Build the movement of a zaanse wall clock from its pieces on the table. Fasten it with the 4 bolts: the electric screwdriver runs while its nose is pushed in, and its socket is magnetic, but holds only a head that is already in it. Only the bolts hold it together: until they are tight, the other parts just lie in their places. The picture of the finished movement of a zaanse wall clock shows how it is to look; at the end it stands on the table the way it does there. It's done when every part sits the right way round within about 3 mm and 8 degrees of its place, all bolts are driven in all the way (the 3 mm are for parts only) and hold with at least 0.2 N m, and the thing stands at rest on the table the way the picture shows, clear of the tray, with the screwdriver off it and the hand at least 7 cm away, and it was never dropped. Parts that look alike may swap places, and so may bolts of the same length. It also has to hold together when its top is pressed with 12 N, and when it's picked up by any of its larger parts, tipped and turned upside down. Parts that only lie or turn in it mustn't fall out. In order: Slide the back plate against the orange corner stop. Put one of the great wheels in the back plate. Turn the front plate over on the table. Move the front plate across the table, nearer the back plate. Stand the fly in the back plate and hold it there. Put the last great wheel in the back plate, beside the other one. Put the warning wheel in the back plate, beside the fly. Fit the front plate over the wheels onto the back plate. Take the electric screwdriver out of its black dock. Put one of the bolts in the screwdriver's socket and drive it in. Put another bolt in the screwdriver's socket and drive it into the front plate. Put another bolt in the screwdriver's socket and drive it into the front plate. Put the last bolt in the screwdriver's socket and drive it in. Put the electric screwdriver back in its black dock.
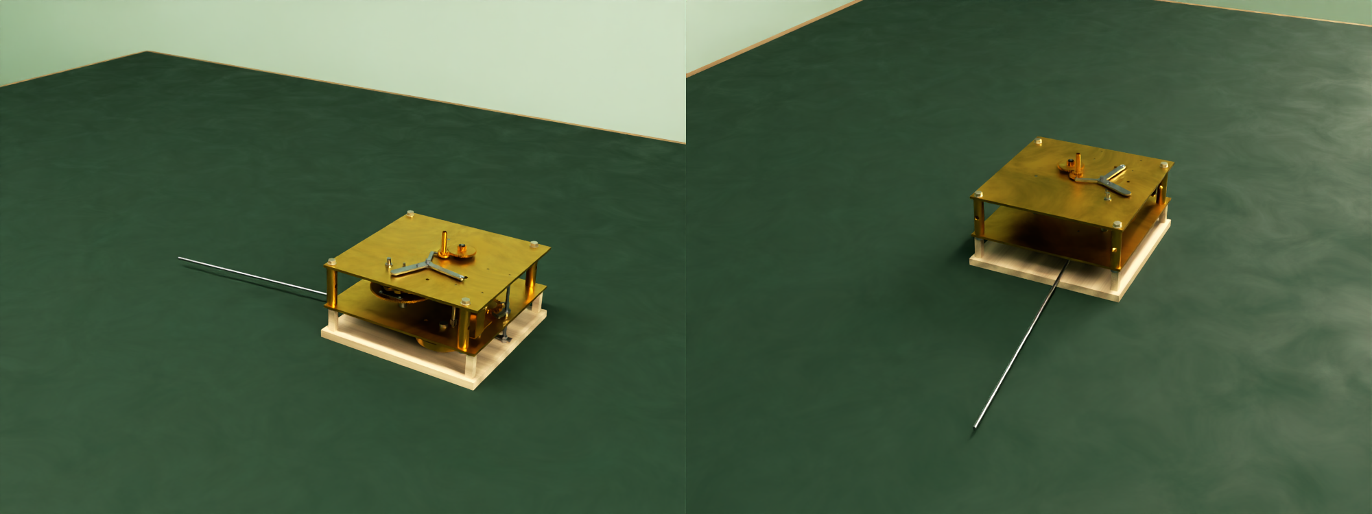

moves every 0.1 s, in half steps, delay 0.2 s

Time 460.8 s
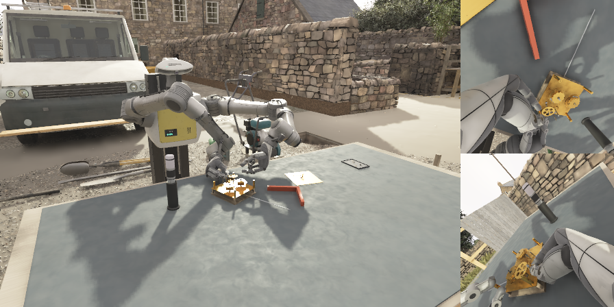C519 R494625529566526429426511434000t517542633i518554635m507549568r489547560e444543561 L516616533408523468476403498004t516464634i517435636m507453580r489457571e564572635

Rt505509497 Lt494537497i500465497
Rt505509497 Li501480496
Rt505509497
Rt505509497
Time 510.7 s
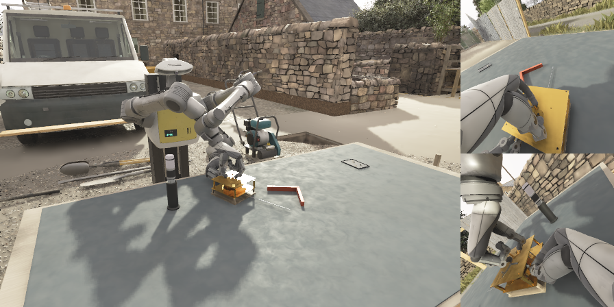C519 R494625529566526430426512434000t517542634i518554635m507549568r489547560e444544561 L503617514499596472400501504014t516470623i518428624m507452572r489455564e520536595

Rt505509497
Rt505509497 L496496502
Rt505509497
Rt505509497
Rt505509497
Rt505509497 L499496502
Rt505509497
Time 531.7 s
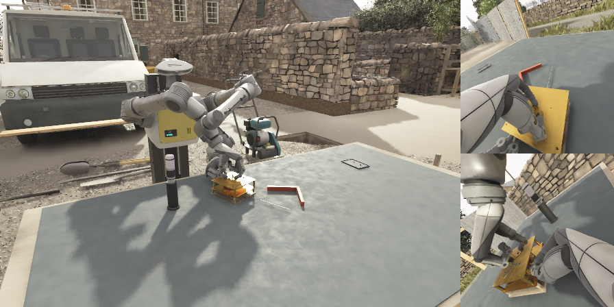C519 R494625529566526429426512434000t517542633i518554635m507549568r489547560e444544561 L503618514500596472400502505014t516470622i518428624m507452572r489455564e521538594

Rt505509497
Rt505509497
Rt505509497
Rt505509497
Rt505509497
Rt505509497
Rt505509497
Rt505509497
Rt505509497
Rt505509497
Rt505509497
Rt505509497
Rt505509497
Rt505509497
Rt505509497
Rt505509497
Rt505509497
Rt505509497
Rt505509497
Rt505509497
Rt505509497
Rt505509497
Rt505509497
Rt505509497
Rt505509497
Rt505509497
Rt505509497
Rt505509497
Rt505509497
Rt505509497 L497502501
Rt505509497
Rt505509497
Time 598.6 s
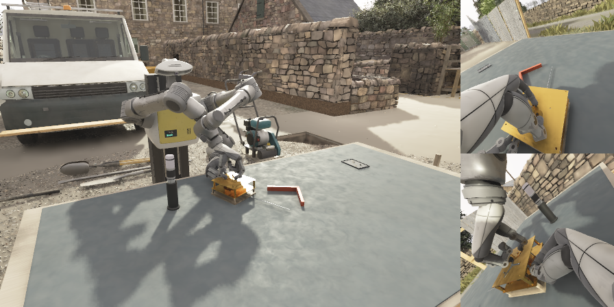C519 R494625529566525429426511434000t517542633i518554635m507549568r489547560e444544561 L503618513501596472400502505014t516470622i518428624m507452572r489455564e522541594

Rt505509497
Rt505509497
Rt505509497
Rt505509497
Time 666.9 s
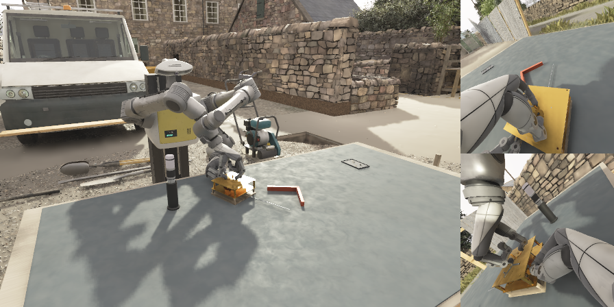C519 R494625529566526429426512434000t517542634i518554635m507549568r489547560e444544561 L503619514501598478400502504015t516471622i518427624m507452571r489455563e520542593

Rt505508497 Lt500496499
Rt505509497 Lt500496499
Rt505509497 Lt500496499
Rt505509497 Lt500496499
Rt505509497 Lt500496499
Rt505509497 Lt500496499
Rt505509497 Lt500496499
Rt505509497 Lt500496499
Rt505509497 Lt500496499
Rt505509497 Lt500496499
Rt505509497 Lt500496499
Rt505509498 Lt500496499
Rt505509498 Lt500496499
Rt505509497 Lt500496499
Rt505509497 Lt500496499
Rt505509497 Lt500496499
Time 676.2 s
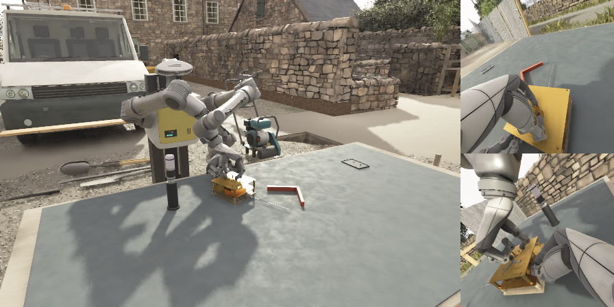C519 R494624529562536431424504435000t517542634i519554635m507549568r489547560e443541561 L503619514501598478400502504015t516471622i518427623m507452571r489455563e520542593

Rt505508497 Lt500496499
Rt505508497 Lt500496499
Rt505508497 Lt500496499
R498498499503500502500t505509497 Lt500496499
R498496499505500503500t505509497 Lt500496499
R498496499506500502500t505509497 Lt500496499
R501496498506500502500t505509497 Lt500496499
R500496500506500502500t505509497 Lt500496499
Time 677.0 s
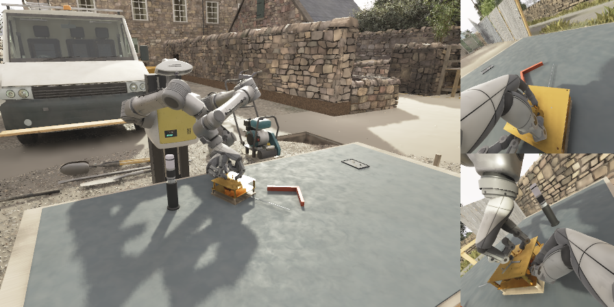C519 R494624528562539432424505435000t517542634i519554635m507549568r489547560e442540561 L503619514501598478400502504015t516471622i518427623m507452571r489455563e520542593

R498498499506500502500t505509497 Lt500496499
R498498499t505509497 Lt500496499
Rt505509497 Lt500496499
Rt505509497
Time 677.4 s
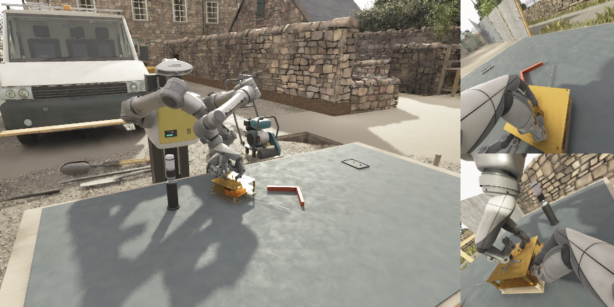C519 R495624528561543433424507435000t517542634i519554635m507549568r489547560e441539560 L503619514501598478400502504015t516471622i518427624m507452571r489455563e520542593

Rt505509497
Rt505509497
Rt505509497
Rt505509497
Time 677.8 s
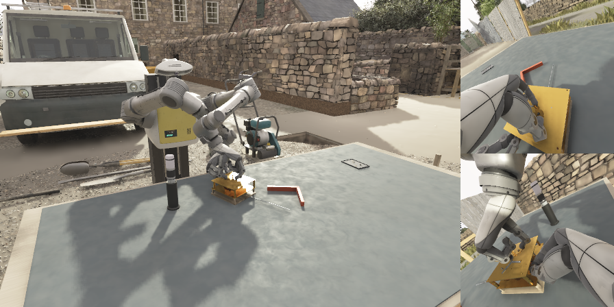C519 R495624528561543433424507435000t517542634i519554635m507549568r489547560e440539560 L503619514501598478400502504015t516471622i518427624m507452571r489455563e520542593

Rt505509497
Rt505509497
Rt505509497
Rt505509497
Rt505509497
Rt505509497
Rt505509497
Rt505509497
Rt505509497
Rt505509497
Rt505509497
Rt505509497
Rt505509497
Rt505509497
Rt505509497
Rt505509497
Rt505509497
Rt505509497
Rt505509497
Rt505509497
Rt505509497
Rt505509497
Rt505509497
Rt505509497
Rt505509497
Rt505509497
Rt505509497
Rt505509497
Rt505509497
Rt505509497
Rt505509497
Rt505509497
Rt505509497
Rt505509497
Rt505509497
Rt505509497
Rt505509497
Rt505509497
Rt505509497
Rt505509497
Rt505509497
Rt505509497
Rt505509497
Rt505509497
Rt505509497
R499498502497500501500t505509497
R499498502496500499500t505509497
R499498502493500500500t505509497
R499498502493500500500t505509497
Rt505509497
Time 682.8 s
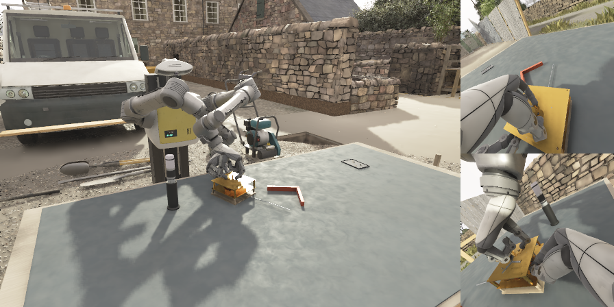C519 R495624528561542433424506435000t517542633i519554635m507549568r489547560e441539560 L503619514501598478400502504015t516471622i518427624m507452571r489455563e520542593

R499498502498500499500t505509497
Rt505509497
Rt505509497
Rt505509497
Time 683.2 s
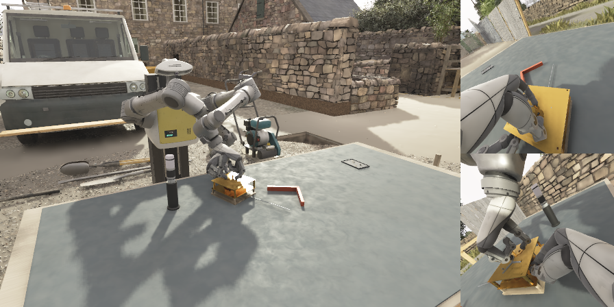C519 R495624528561540431424504435000t517542633i519554635m507549568r489547560e442540561 L503619514501598478400502504015t516471622i518427624m507452571r489455563e520542593

Rt505509497
Rt505509497
R499496502t505509497
Rt505509497
Rt505509497
Rt505509497 Lt500496499
Rt505509497 Lt500496499
Rt505509497 Lt500496499
Rt505509497 Lt500496499
Rt505509497 Lt500496499
Rt505509497 Lt500496499
Rt505509497 Lt500496499
Rt505509497 Lt500496499
Rt505509497 Lt500496499
Rt505509497 Lt500496499
Rt505509497 Lt500496499
Rt505509497 Lt500496499
Rt505509497 Lt500496499
Rt505509497 Lt500496499
Rt505509497 Lt500496499
Rt505509497 Lt500496499
Rt505509497 Lt500496499
Rt505509497 Lt500496499
Rt505509497 Lt500496499
Rt505509497 Lt500496499
Rt505509497 Lt500496499
Rt505509497 Lt500496499
Rt505509497 Lt500496499
Rt505509497 Lt500496499
Rt505509497 Lt500496499
Rt505509497 Lt500496499
Rt505509497 Lt500496499
Rt505509497 Lt500496499
Rt505509497 Lt500496499
Rt505509497 Lt500496499
Rt505509497 Lt500496499
Rt505509497 Lt500496499
Rt505509498 Lt500496499
Rt505509498 Lt500496499
Rt505509497 Lt500496499
Rt505509497 Lt500496499
Rt505508497 Lt500496499
Rt505508497 Lt500496499
Rt505508497 Lt500496499
Rt505509497 Lt500496499
Rt505509497 Lt500496499
Rt505509497 Lt500496499
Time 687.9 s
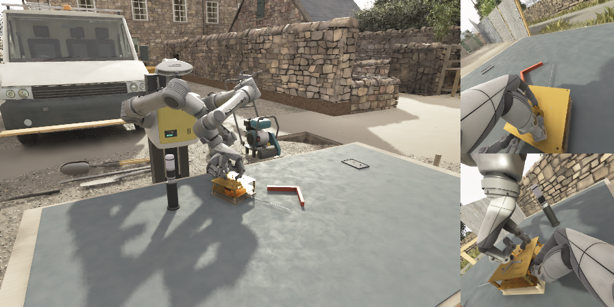C519 R495623528561539431424504435000t517542634i519554635m507549568r489547560e442540561 L503618514501598478400502504015t516471622i518427623m507452571r489455563e520542593

Rt505508498 Lt500496499
Rt505508498 Lt500496499
Rt505509497 Lt500496499
Rt505509497 Lt500496499
Rt505509497 Lt500496499
Rt505508497 Lt500496499
Rt505508497 Lt500496499
Rt505508497 Lt500496499
Rt505509497 Lt500496499
Rt505509498 Lt500496499
Rt505509498 Lt500496499
Rt505509497 Lt500496499
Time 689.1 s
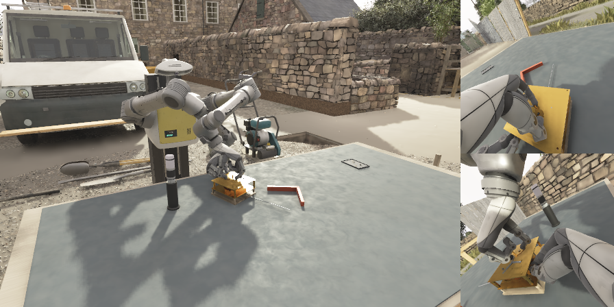C519 R495623528561539431424504435000t517542633i519554635m507549568r489547560e442540561 L503619514501598478400502504015t516471622i518427623m507452571r489455563e520542593

R499500502t505509497 Lt500496499
Rt505508497 Lt500496499
Rt505508497 Lt500496499
Rt505508497
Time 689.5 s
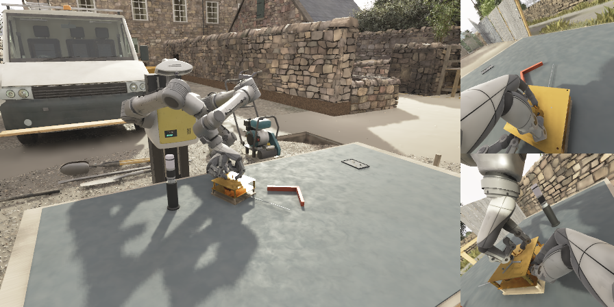C519 R495624528561539431424504435000t517543634i519554635m507549568r489547560e442540561 L503619514501598478400502504015t516471622i518427623m507452571r489455563e520542593

Rt505508497
Rt505508498
Rt505508498
Rt505509498
Rt505509497
Rt505509497
Rt505508497
Rt505508497
Rt505508497
Rt505508497
Rt505509497
Rt505509498
Rt505508498
Rt505508498
Rt505509497
Rt505509497
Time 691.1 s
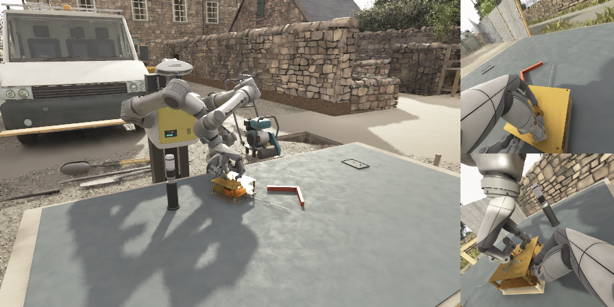C519 R495624528561539431424504435000t517542634i519554635m507549568r489547560e442540561 L503619514501598478400502504015t516471622i518427623m507452571r489455563e520542593

Rt505509497
Rt505508497
Rt505508497
Rt505508497
Rt505508497
Rt505509497
Rt505509498
Rt505509498
Rt505508498
Rt505508497
Rt505508497
Rt505508497
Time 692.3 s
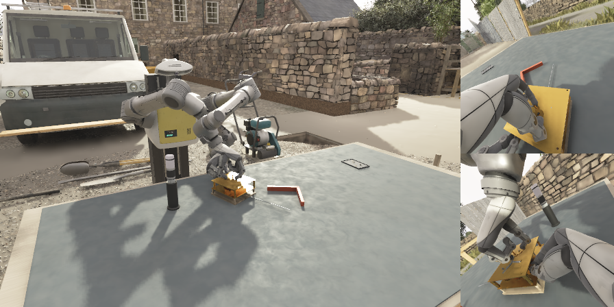C519 R495624528561539431424504435000t517543634i519554635m507549568r489547560e442540561 L503619514501598478400502504015t516471622i518427623m507452571r489455563e520542593

Rt505509497
Rt505509497
Rt505509497
Rt505508497
Rt505508497
Rt505508497
Rt505509498
Rt505509498
Rt505509498
Rt505509497
Rt505508497
Rt505508497
R498498499501500498500t505508497
R498498499504500498500t505508497
R497498501504500498500t505509497
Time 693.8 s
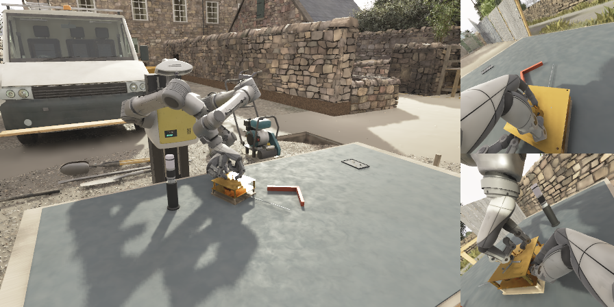C519 R495624528561539431424504435000t517543634i519554635m507549568r489547560e442540561 L503619514501598478400502504015t516471622i518427623m507452571r489455563e520542593

Rt505509497
Rt505509497
Rt505509497
Rt505509497
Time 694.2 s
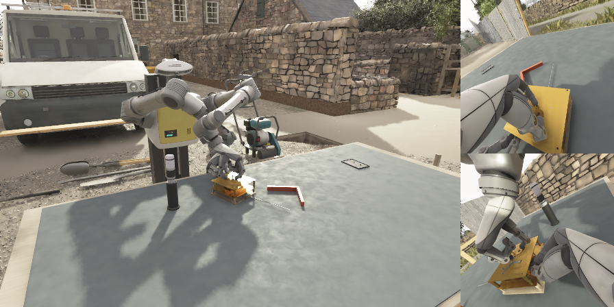C519 R495624528562540432424506435000t517542633i519554635m507549568r489547560e441540560 L503619514501598478400502504015t516471622i518427623m507452571r489455563e520542593

Rt505509497
Rt505509497
Rt505509497
Rt505509497
Rt505509497
Rt505509497
Rt505509497
Rt505509497
Rt505509497
Rt505509497
Rt505509497
Rt505509497
Rt505509497
Rt505509497
Rt505509497
Rt505509497
Rt505509497
Rt505509497
Rt505509497
Rt505509497
Rt505509497
Rt505509497
Rt505509497
Rt505509497
Rt505509497
Rt505509497
Rt505509497
Rt505509497
Rt505509497
Rt505509497
Rt505509497
Rt505509497
Rt505509497
Rt505509497
Rt505509497
Rt505509497
Rt505509497
Rt505509497
Rt505509497
Rt505509497
Rt505509497
Rt505509497
Rt505509497
Rt505509497
Rt505509497
Rt505509497
Rt505509497
Rt505509497
Rt505509497
R499498502498500499500t505509497
Rt505509497
Rt505509497
R497496501t505509497
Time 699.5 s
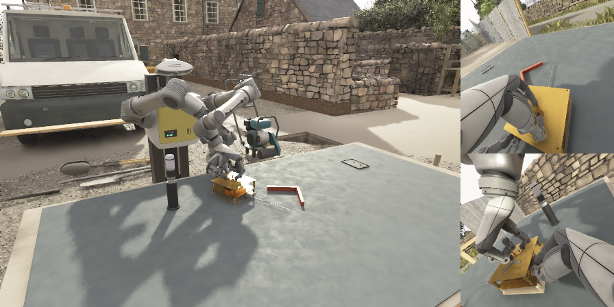C519 R495624528562540432424506435000t517542633i519554635m507549568r489547560e441540560 L503619514501598478400502504015t516471622i518427623m507452571r489455563e520542593

Rt505509497
Rt505509497
Rt505509497
Rt505509497
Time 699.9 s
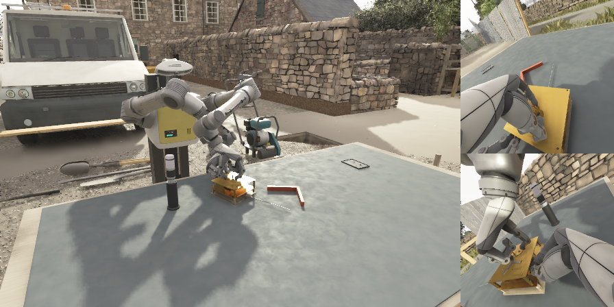C519 R494623528562539432424506435000t517542633i519554635m507549568r489547560e441539560 L503619514501598478400502504015t516471622i518427623m507452571r489455563e520542593

Rt505509497
Rt505509497
Rt505509497
Rt505509497
Rt505509497
Rt505509497
Rt505509497
Rt505509497
Rt505509497
Rt505509497
Rt505509497
Rt505509497
Rt505509497
Rt505509497
Rt505509497
Rt505509497
Rt505509497
Rt505509497
Rt505509497
Rt505509497
Rt505509497
Rt505509497
Rt505509497
Rt505509497
Rt505509497
Rt505509497
Rt505509497
Rt505509497
Rt505509497
Rt505509497
Rt505509497
Rt505509497
Rt505509497
Rt505509497
Rt505509497
Rt505509497
Rt505509497
Rt505509497
Rt505509497
Rt505509497
Rt505509497
Rt505509497
Rt505509497
Rt505509497
Rt505509497
Rt505509497
Rt505509497
Rt505509497
Rt505509497
Rt505509497
Rt505509497
Rt505509497
Rt505509497
Rt505509497
Rt505509497
Rt505509497
Rt505509497
Rt505509497
Rt505509497
Rt505509497
Rt505509497
Rt505509497
Rt505509497
Rt505509497
Rt505509497
Rt505509497
Rt505509497
Rt505509497
Rt505509497
Rt505509497
Rt505509497
Rt505509497
Rt505509497 Lt500497500i500504499m500500501
Rt505509497 Lt500501500i500500499m500501504r500501503
Rt505509497 Lt499506501i499495500m500500506r500501506
Rt505509497 Lt499508501i499494500m500500507r500501506
Rt505509497 Lt499507500i499493500m500500505r500501505
Rt505509497 Li499497500
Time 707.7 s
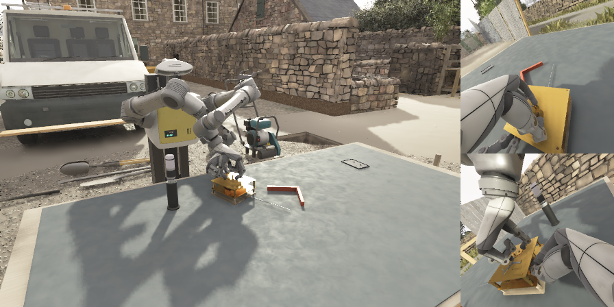C519 R494623528562539432424506435000t517542633i519554635m507549568r489547560e441540560 L503619514501598478400502504019t516473622i517424623m507453576r489456568e520542593

Rt505509497 Li500499500
Rt505509497
Rt505509497
Rt505509497
Rt505509497
Rt505509497
Rt505509497
Rt505509497
Rt505509497
Rt505509497 L499492502
Rt505509497 L499480502
Rt505509497 L499468502
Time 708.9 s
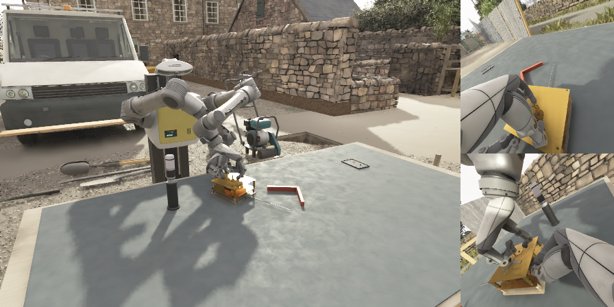C519 R494623528562539432424506435000t517542633i519554635m507549568r489547560e441540560 L503619514501598478400502504026t515479622i517420623m507453580r489457571e520542593

R499498502t505509497 L497462501
Rt505509497 L497468501
Rt505509497 L499484502
Rt505509497
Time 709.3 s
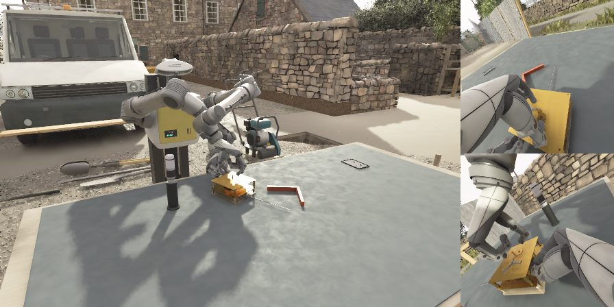C519 R494623528562539432424506435000t517542633i519554635m507549568r489547560e441540560 L503613514501598478400502504026t515479622i517420623m507453580r489457571e520539594

Rt505509497
Rt505509497
Rt505509497
Rt505509497
Rt505509497 Lt500501502i500498503
Rt505509497 Lt498507508i499490509
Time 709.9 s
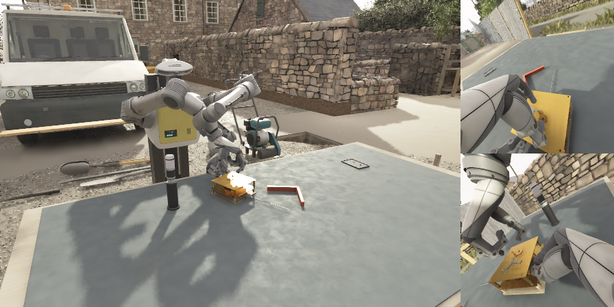C519 R495624528562539432424506435000t517542633i519554635m507549568r489547560e441540560 L503611514501598478400502504026t515479622i517420624m507453580r489457571e520538594

Rt505509497 Lt496519512i499478511
Rt505509497 Lt495526509i500474507
Rt505509497 Lt496522504i501480502
Rt505509497 Li501490499
Rt505509497 Lt499506499
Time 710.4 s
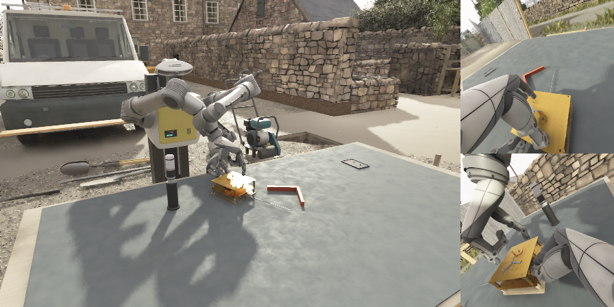C519 R495624528562539432424506435000t517542633i519554635m507549568r489547560e441540560 L503611514501598478400502504061t510500634i516394635m507453580r489457571e520538594

Rt505509497
Rt505509497
Rt505509497 Lt500501500
Rt505509497
Rt505509497
Rt505509497
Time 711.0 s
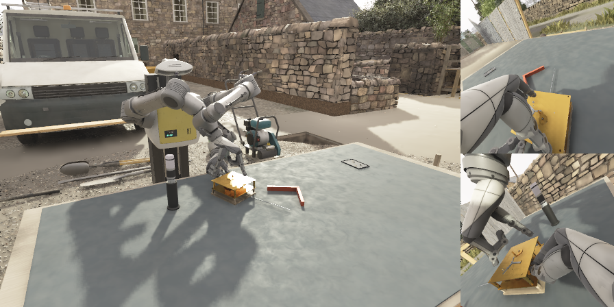C519 R495624528562539432424506435000t517542633i519554635m507549568r489547560e441540560 L503611514501598478400502504071t509510633i517393636m507453580r489457571e520538594

Rt505509497 Lt501498500i500498499
Rt505509497 L499496502t500495501i499500500
Rt505509497 L501496503501498503500t500489502i500506501m500500499r500500498
Rt505509497 L502496504503494507500t500477503i500518502m500500497r500500497
Rt505509497 L504498505507492512500t501464501i501534502m500500496r500500497
Rt505509497 L504498505508492513500t501464498i502534499r500500497
Rt505509497 L507498504508490513500t501467493i503531494m500500497r500500497
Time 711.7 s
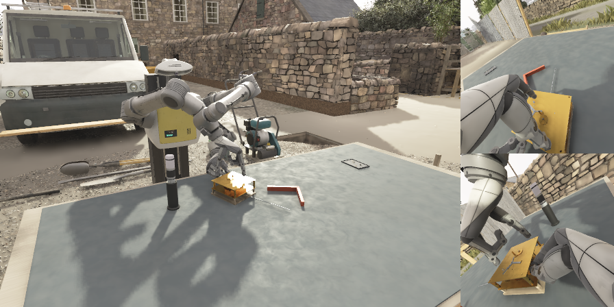C519 R495623528562539432424506435000t517542633i519554635m507549568r489547560e441540560 L503611514499598479400500502056t510499635i516401637m507453579r489457570e521538595

Rt505509497 L508496506508490513500t499509498i499490497m500501504r500500504
Rt505509497 L507496507510490514500t498513501i498485500m500500505
Rt505509497 L507498507510490514500t499508502i498492501m500501504r500500504
Rt505509497 L506498506507488514500t500501500i499500500m500499501
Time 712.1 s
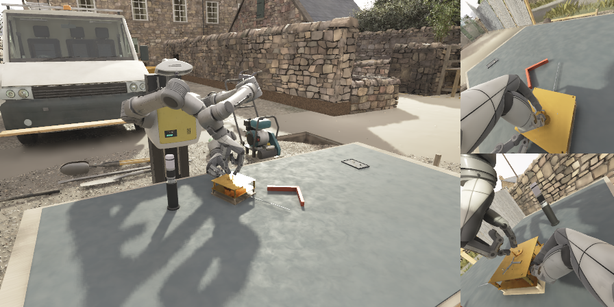C519 R495624528562539432424506435000t517542633i519554635m507549568r489547560e441540560 L505611516491598485401490495002t517463632i519436634m507453576r489457567e523540595

Rt505509497 L506498506507488514500t500503499i500498499
Rt505509497 L507496507510490514500t500501500i500499500
Rt505509497 L507498507510490514500t500501500
Rt505509497 L508498506508490513500i500501500
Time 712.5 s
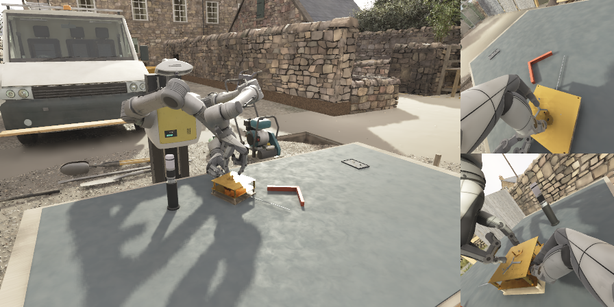C519 R495624528562539432424506435000t517542633i519554635m507549568r489547560e441540560 L506611517481598490403480486021t514475634i516423636m507453580r489457571e524543595

Rt505509497 L508498506508490513500t500499500i500501500
Rt505509497 L507496507509490516500i500502500
Rt505509498 L507498507509488516500t501496500i500505500
Rt505509497 L509500508508486517500t500493499i500507499
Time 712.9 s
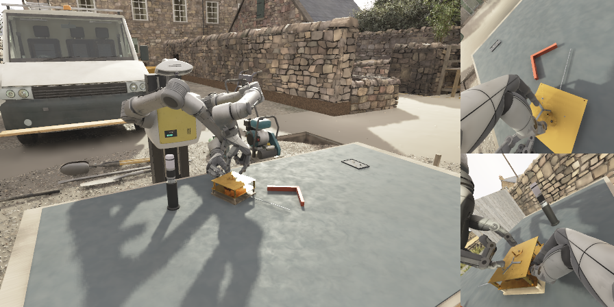C519 R495624528562539432424506435000t517542633i519554635m507549568r489547560e441540560 L507611519472596495407472477022t514476634i517423636m507453580r489457571e526546595

Rt505509497 L510502509510486521500t502481495i502518495m500500497r500499497
Rt505509497 L515502513509484526500t503469490i504529489r500500497
Rt505509497 L519504515510478531500t503470488i505529487m500500496r500500497
Rt505509497 L520504516509476537500t502473487i505524487m500500497r500500497
